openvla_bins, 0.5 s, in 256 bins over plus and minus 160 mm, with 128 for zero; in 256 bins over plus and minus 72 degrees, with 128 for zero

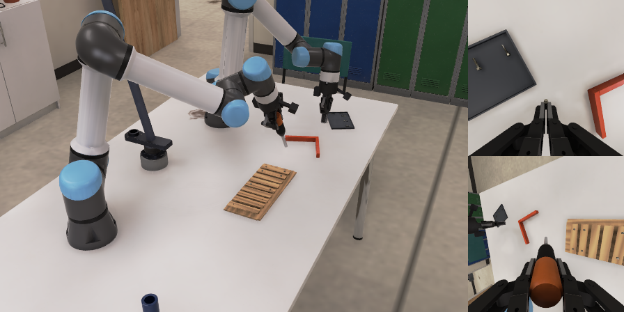R 143 -120 1720, 28 48 83, -39 85 -36, 33. L 371 -161 2097, -6 94 33, -42 28 -86, 2. Camera 1013, -2 -85 -52

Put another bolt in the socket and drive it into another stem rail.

128 128 128 128 128 127 44 80 165 72 99 183 149 0
